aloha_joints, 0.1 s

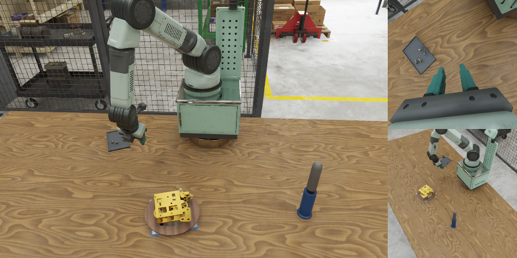R joints 38 46 -1 124 -31 38 3, 185 -277 104, -51 -2 -86, 18 97 -13, 36. Camera 1105 63 806, -82 -10 -57, -10 99 -3
[0.664, 0.799, -0.022, 2.160, -0.544, 0.671, 0.049, 0.38]

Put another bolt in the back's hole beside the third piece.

[0.782, 0.879, -0.020, 2.049, -0.526, 0.822, -0.025, 0.38]
